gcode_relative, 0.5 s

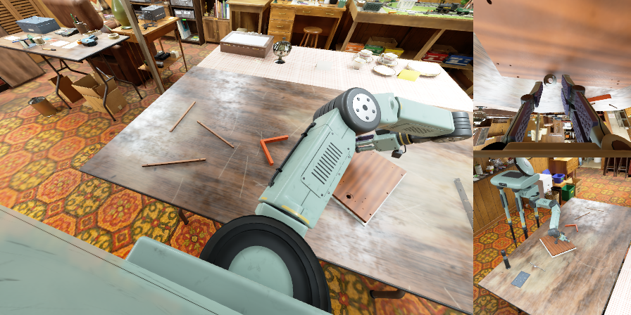R 775 -272 817, 22 63 -75, -94 34 0, 34. Base. Head 19 53. Camera 226 23 1301, 56 19 -80, 32 -95 0

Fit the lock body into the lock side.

G91 G1 X7.1 Y7.3 Z-6.8 A0.0 B0.0 C7.8 S33.6
